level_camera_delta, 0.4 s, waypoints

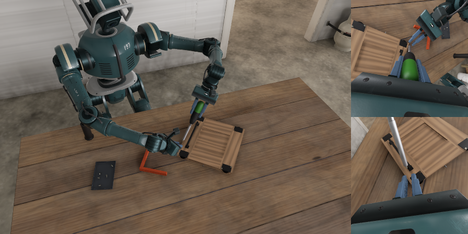R 18 1006 751, 50 72 49, 70 1 -72, 12. L 99 867 832, -38 84 -38, -91 -28 29, 32. Base. Camera 1847, 0 73 68, 100 0 0

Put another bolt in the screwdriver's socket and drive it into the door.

R496496498499499500503 L499500498502500498468 B500500500
